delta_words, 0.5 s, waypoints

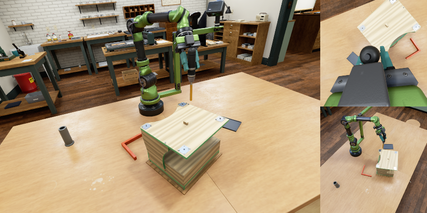R 110 214 673, 13 84 -52, -97 1 -23, 36. Camera 1350, -4 50 86, 100 9 0

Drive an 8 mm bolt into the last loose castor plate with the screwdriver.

R left 11 down 2 away 15 tipaway 0 close 10
